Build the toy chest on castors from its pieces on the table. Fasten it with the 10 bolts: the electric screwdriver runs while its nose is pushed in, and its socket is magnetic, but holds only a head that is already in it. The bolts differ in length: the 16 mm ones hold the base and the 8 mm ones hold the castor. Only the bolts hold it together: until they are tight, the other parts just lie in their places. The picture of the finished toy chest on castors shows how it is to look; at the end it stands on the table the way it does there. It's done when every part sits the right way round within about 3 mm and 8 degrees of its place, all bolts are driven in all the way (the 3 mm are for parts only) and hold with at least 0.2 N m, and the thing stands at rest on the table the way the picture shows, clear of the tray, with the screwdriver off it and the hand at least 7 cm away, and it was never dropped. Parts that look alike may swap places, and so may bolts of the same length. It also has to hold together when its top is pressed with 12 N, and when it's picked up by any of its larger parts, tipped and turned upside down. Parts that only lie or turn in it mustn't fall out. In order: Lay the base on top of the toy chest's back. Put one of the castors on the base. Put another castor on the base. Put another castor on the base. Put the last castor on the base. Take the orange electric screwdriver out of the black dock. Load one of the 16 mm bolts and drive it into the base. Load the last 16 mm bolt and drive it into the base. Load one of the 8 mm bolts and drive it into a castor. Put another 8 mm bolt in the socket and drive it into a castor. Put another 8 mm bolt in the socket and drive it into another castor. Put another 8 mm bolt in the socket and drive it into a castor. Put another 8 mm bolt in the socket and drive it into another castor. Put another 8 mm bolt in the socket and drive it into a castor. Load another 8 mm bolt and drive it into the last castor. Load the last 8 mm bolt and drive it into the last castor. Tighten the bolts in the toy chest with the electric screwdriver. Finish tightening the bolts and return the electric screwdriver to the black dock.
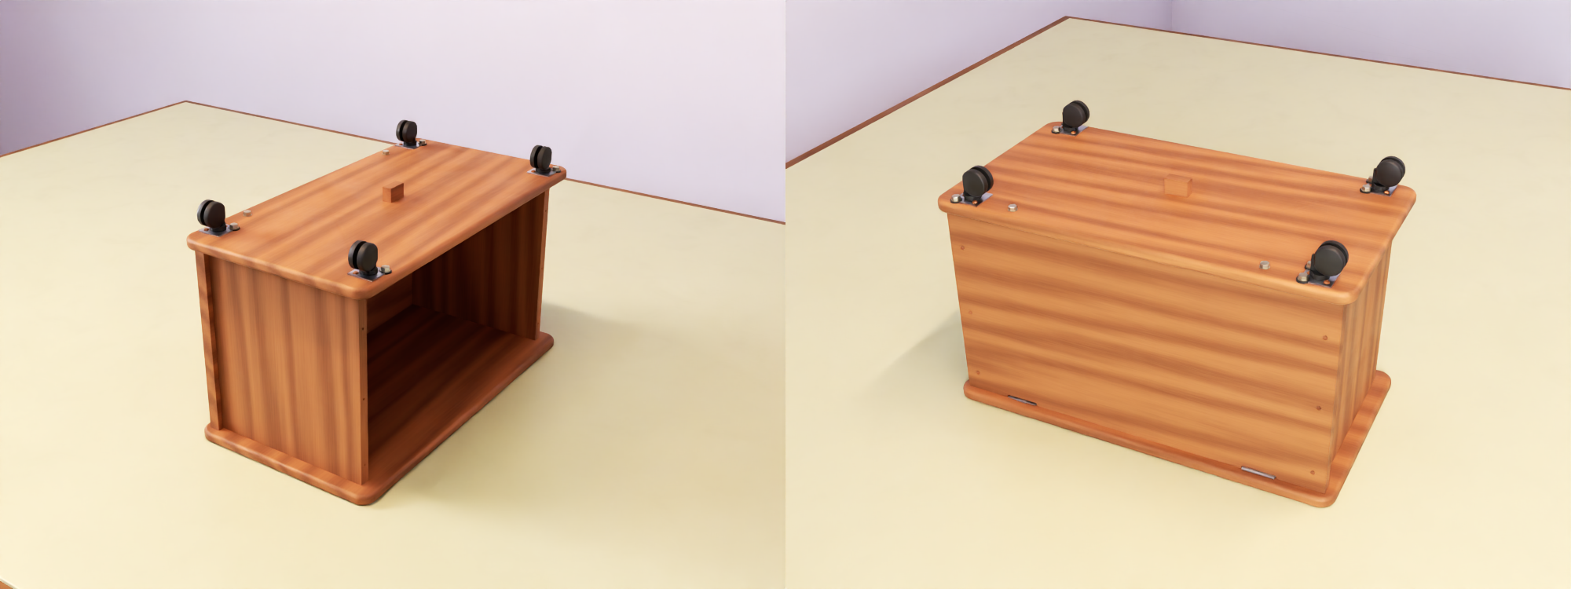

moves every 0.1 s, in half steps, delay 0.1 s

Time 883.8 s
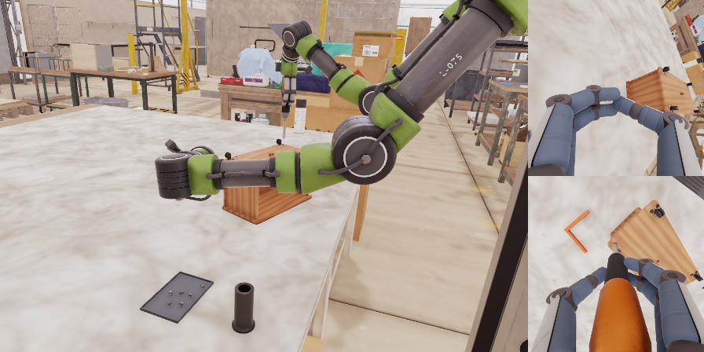C522 R524562592498600498519499402019t500482645i512518646m488517647e590549533 L461592472478557579561445556000t500505629i512496631m488496631e546550406

R501514496
hold
R502498498
hold
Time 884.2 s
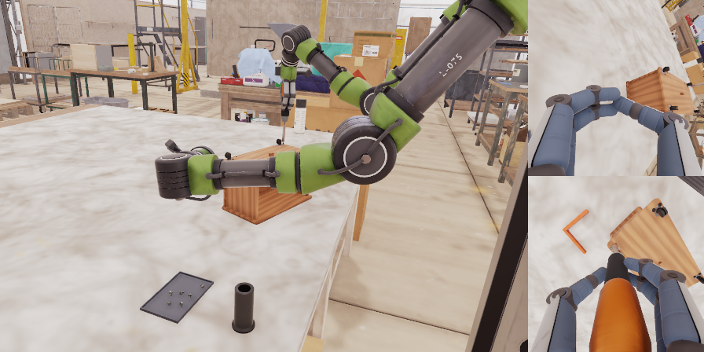C522 R524565591498600498519499402019t500482645i512518646m488517647e591549532 L461592472478557579561445556000t500505629i512496631m488496631e546550406

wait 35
R502498498
R500500498
R500502498
R500502498
R502504498
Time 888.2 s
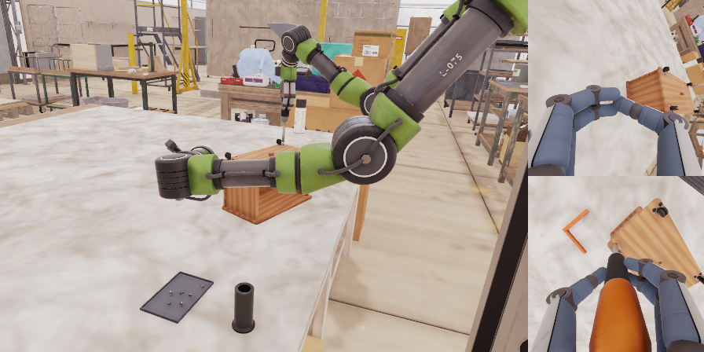C522 R523565592497600498519499402019t500482645i512518646m488517647e591549532 L461592472478557579561445556000t500505629i512496631m488496631e546550406

R502506498
R502506498
hold
hold
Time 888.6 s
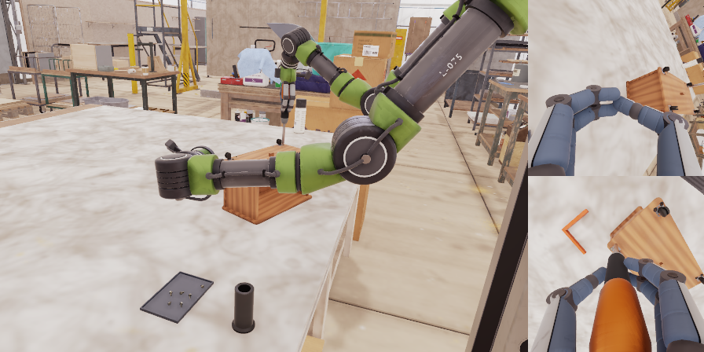C522 R523567592498600498519499402019t500482645i512518646m488517647e592550531 L461592472478557579561445556000t500505629i512496631m488496631e546550406

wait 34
R502500498
R502508498
R502516498
R502522498t500520492
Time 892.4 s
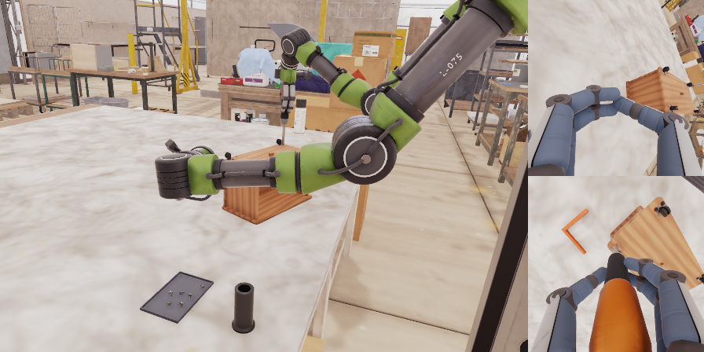C522 R523567592497600499519499402019t500482645i512519646m488517646e592550531 L461592472478557579561445556000t500505629i512496631m488496631e546550406

R502524498
R502524498
R502526498
R502528500t500521490i500484494m500484493
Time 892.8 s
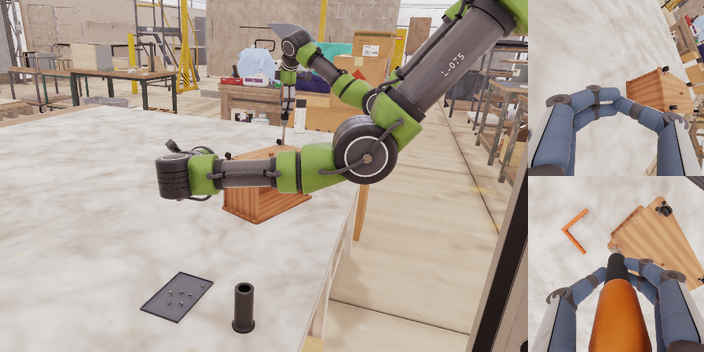C522 R523568591497600499519500402018t500482645i512518646m488517646e592550531 L461591471478557579561445556000t500505629i512496631m488496631e545549406

hold
R504528501t500521491
Rt500520491
R504526499
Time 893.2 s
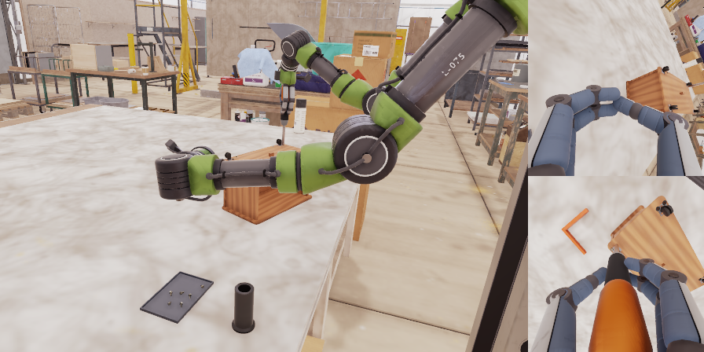C522 R523569592497600499519500402018t500482644i512519646m488517646e592550531 L461592471478557579561445556000t500505629i512496631m488496631e545549406

hold
hold
R504526499
hold
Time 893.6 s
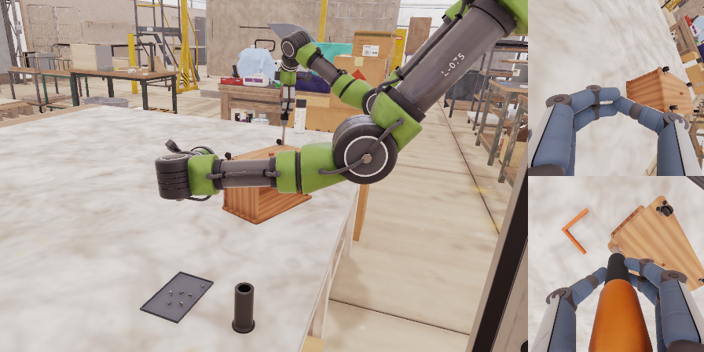C522 R523569592497600499519500402018t500482644i512519646m488517646e592550531 L461592471478557579561445556000t500505629i512496631m488496631e545549406

R504526499
hold
R504528499
hold
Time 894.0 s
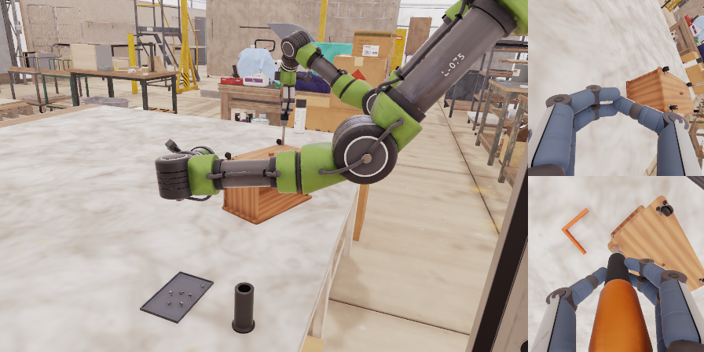C522 R523569592497600499519500402018t500482644i512519646m488517646e592550531 L461592471478557579561445556000t500505629i512496631m488496631e545549406

R504526499
hold
hold
R504526499
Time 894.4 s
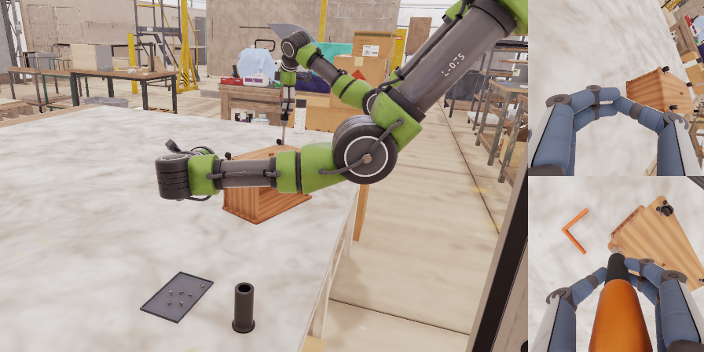C522 R523569592497600499519500402018t500482644i512519646m488517646e592550531 L461592471478557579561445556000t500505629i512496631m488496631e545549406

R504528499
hold
R504526499
hold
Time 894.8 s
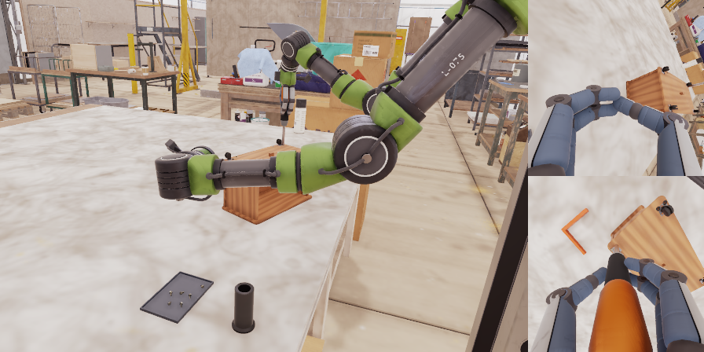C522 R523569592497600499519500402018t500482644i512519646m488517646e592550531 L461591471478557579561445556000t500505629i512496631m488496631e545549406

R504526499
R504528499
hold
hold
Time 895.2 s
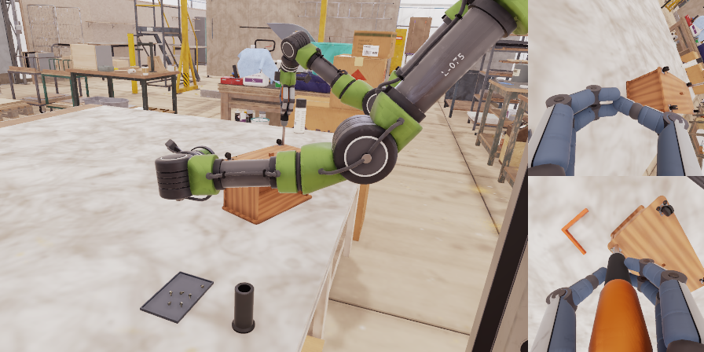C522 R523569592497600499519500402018t500482644i512519646m488517646e592550531 L461591471478557579561445556000t500505629i512496631m488496631e545549406

R504526499
Rm500483494
hold
hold
